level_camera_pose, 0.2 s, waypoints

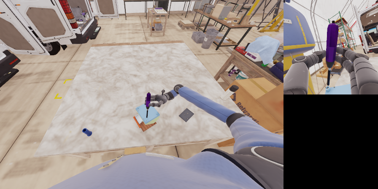R 53 608 398, -80 -31 -52, -60 32 74, 23, tips 0 -23 176, 15 23 177, -15 22 178. Base. Head -4 51. Camera 952, 0 78 62, 100 0 0
R513652349420469448440532574023t500500500i500500500m500500500 B500500500 E500500

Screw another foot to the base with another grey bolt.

R516648349420475446441524577009t500528487i500476490m500476490
